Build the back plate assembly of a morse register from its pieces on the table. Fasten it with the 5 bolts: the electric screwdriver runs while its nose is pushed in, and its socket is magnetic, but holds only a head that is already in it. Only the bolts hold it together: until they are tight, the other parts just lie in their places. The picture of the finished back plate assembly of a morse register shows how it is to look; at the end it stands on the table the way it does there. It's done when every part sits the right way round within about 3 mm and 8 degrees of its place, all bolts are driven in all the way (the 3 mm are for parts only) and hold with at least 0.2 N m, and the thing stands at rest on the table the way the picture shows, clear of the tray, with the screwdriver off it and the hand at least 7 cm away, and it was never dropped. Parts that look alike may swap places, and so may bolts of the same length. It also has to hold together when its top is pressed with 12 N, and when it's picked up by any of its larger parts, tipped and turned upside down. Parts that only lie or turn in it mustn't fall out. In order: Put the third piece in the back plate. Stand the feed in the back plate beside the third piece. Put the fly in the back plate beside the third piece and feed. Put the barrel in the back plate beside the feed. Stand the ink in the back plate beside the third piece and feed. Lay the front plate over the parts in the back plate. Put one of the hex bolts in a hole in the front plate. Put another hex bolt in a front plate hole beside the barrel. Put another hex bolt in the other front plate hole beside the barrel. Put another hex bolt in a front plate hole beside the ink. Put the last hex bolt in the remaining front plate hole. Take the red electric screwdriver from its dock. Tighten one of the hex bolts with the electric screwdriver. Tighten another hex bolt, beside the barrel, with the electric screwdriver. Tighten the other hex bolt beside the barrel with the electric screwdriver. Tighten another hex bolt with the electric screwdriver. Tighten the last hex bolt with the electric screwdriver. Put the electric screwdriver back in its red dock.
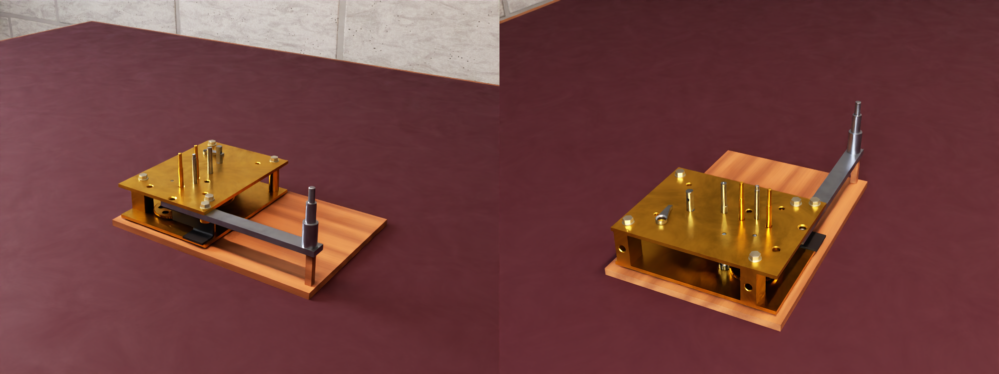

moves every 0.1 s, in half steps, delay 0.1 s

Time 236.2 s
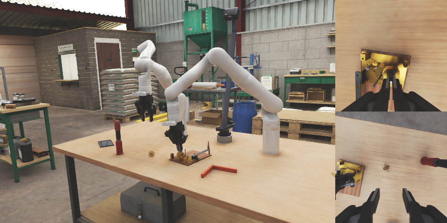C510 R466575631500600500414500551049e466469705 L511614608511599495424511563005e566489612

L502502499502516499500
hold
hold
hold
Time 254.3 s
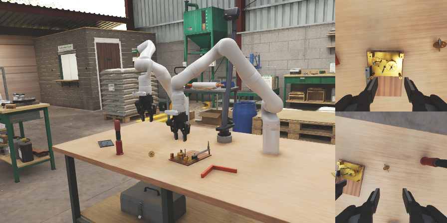C510 R466576631500600499414500550052e465469705 L513600607501600500429500570056e579477607

R510558490502488499500 L536476472500488500500
R509574485500484500500e466530463 L563484453500482500500
R509586483498482501500 L580486437500476500500
R509590483498480501500 L583486434500476500500e564462488
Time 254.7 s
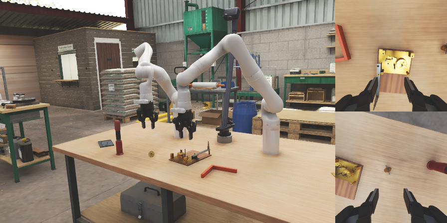C510 R467588628500600500409500543053e461473700 L522596600501600500423500563056e585473605

R510590484500480500500 L580482434500476500500
R510590487500480500500e467544452 L576480435500476500500
R511578489498482501500 L574478432500474500500
R508562491498486501500 L572478433500476500500
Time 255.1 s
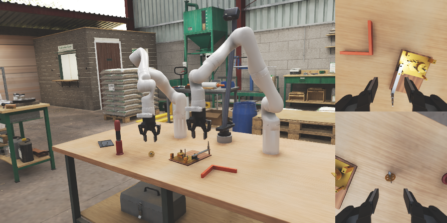C510 R470609625500600501404500528053e453484687 L541592585500600500411500546056e601464602

R504536492498492501500 L575482431500476500500
R502516499 L577482437500476500500
L579482438500476500500
R500500500 L579480435499476498500e542486502
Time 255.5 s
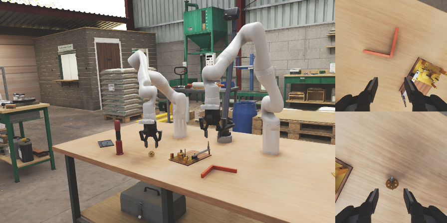C510 R470614624500600500403500524053e452486684 L557588571499600500405499530056e613460600

L570482440500478497500
L555484454502482499500
L536490472500488500500
L516496488
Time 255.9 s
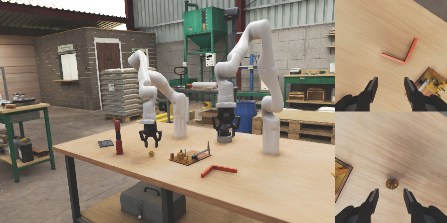C510 R470614624500600500403500524053e452486684 L569584561499600500401499517056e619458600

hold
hold
hold
hold
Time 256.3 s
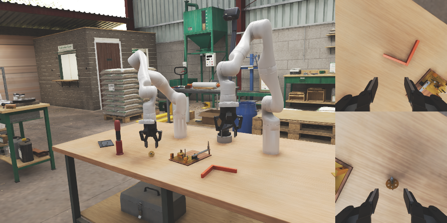C510 R470614624500600500403500524053e452486684 L569584560500600500401500517056e619458600

L500500500
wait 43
R500506500500498500500
R499516498500494500500
R497530500500492500500
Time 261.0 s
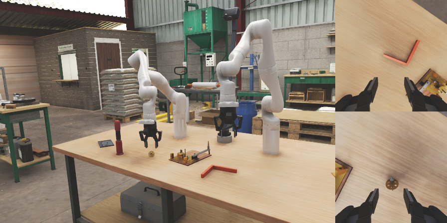C510 R470614624500600500403500523053e452486684 L569584560500600500401500517056e619458600

R496540501500490500500
R498538501e483524485
R501530502500496500500
R502522499
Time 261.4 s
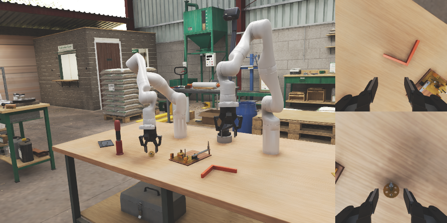C510 R470622624500600500402500518053e449491681 L569584560500600500401500517056e619458600

R502518499
R500512500
hold
hold
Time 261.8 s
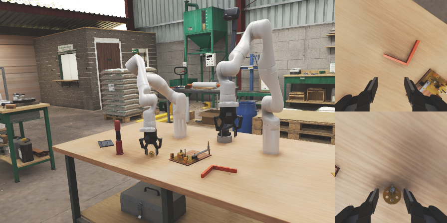C510 R470625624500600500402500517053e448493679 L569584560500600500401500517056e619458600

R499498498500500500460
R499498498500500500460
R500500500500500500460
R500500500500500500461
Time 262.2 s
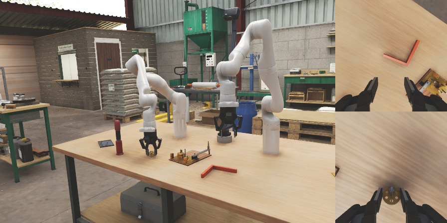C510 R470625624500600500402500517036e448493679 L569584560500600500401500517056e619458600

R500500500
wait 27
R500490500
R499474498
R502450493499510496500
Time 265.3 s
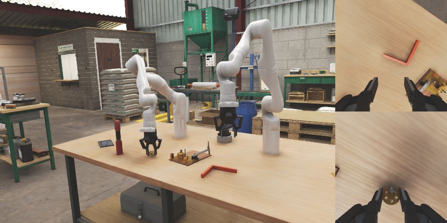C510 R470624624500600500402500517035e449492680 L569584560500600500401500517056e619458600

R513436490500522490500
R524438481501538482500
R534454476502552473500e486502521
R539466475502562468500
